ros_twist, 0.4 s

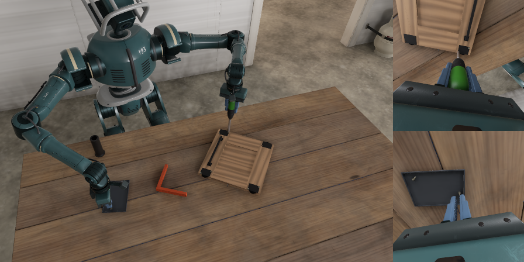R 519 -291 804, 0 1 -100, 96 -27 0, 8. L 406 352 932, 1 -1 -100, -80 -60 0, 32. Base. Camera 1191 -274 1847, -59 33 -73, 49 87 0

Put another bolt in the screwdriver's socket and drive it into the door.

right_twist: {linear: {x: 0.000, y: 0.000, z: 0.000}, angular: {x: 0.00, y: 0.00, z: 0.00}}
right_gripper: {position: 0.009}
left_twist: {linear: {x: -0.006, y: 0.009, z: 0.024}, angular: {x: 0.00, y: 0.01, z: -0.08}}
left_gripper: {position: 0.000}
cmd_vel: {linear: {x: 0.000, y: 0.000}, angular: {z: 0.000}}
